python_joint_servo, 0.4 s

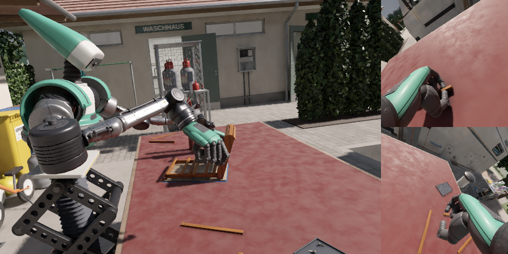R joints 69 74 -57 122 49 -93 82, 490 -342 194, 0 0 -100, 76 -65 0, 13, tips 17 28 107, 17 67 108, 6 43 74, -10 40 66, -21 39 60. L joints 56 32 -38 52 40 -50 23, 694 339 -3, 2 -10 -99, -98 -22 1, 0, tips 17 -36 106, 19 -53 108, 7 -44 64, -10 -41 57, -22 -41 52. Torso joints 229. Base. Camera 357 -1045 481, 11 97 -22, 99 -14 -9
right.servo_j([1.198, 1.298, -1.003, 2.125, 0.849, -1.618, 1.428])
right.gripper.move(0.013)
right.move_thumb(0.017, 0.028, 0.107)
right.move_index(0.017, 0.067, 0.108)
right.move_middle(0.006, 0.043, 0.074)
right.move_ring(-0.010, 0.040, 0.066)
right.move_little(-0.021, 0.039, 0.060)
left.servo_j([0.983, 0.550, -0.665, 0.902, 0.693, -0.871, 0.399])
left.gripper.move(0.000)
left.move_thumb(0.017, -0.036, 0.106)
left.move_index(0.019, -0.053, 0.108)
left.move_middle(0.007, -0.044, 0.064)
left.move_ring(-0.010, -0.041, 0.057)
left.move_little(-0.022, -0.041, 0.052)
torso.move(0.229)
base.move(0.000, 0.000, 0.000)

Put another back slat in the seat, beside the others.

right.move_thumb(0.017, 0.028, 0.106)
right.move_middle(0.006, 0.044, 0.073)
left.servo_j([0.986, 0.559, -0.662, 0.925, 0.692, -0.891, 0.406])
left.move_thumb(0.018, -0.040, 0.104)
left.move_index(0.020, -0.048, 0.106)
left.move_middle(0.007, -0.045, 0.063)
left.move_ring(-0.011, -0.043, 0.056)
left.move_little(-0.021, -0.041, 0.051)
